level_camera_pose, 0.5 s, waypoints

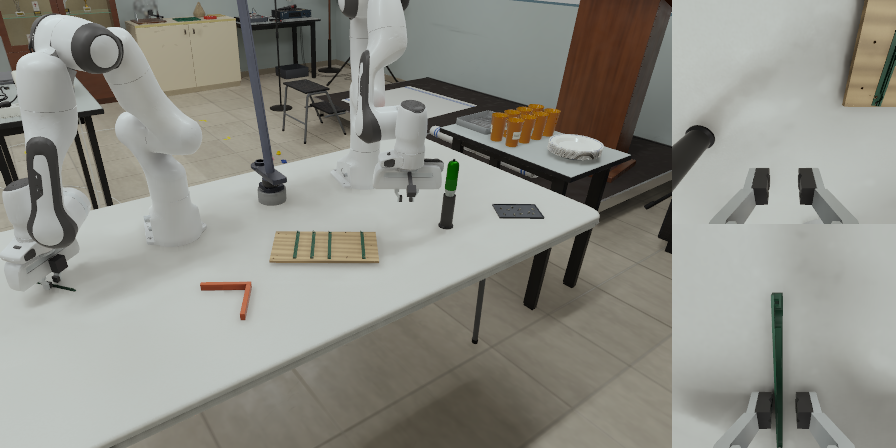R -749 771 1056, 0 100 0, 29 0 96, 18. L 211 660 1328, 0 100 -1, -100 0 0, 22. Camera 786, 0 49 87, 100 0 0
R313693514500600500529500596018 L553665582500600499400500500022

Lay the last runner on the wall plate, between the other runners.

R311691508499600500529501596018 L553665582500600500400500500022
